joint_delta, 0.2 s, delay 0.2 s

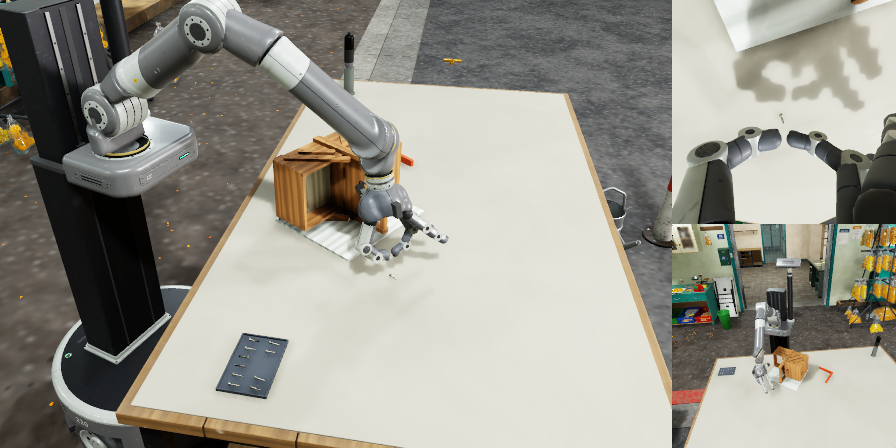R joints -1 47 9 80 -26 49 -54, 755 76 56, 19 -1 -98, 55 83 10, 5, tips 0 -15 158, 30 125 157, 0 13 160, -30 121 160. Torso joints 674. Base. Camera 1168 -934 855, -40 73 -55, 88 48 0

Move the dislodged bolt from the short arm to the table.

R543521542529496408408499t500500501i500500500m500500500r500504497 B500500500
